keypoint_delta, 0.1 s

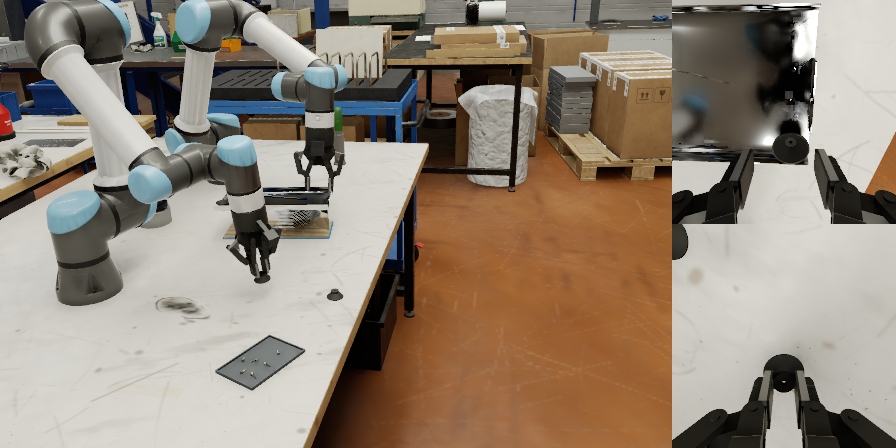R -200 628 1299, 7 99 8, -80 11 -58, 17. L -69 549 1623, -6 99 -9, 99 5 -9, 50. Camera 703, -2 38 92, 100 4 0

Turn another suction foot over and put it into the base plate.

R490488530520489527530498534 L508497531473498473483488474
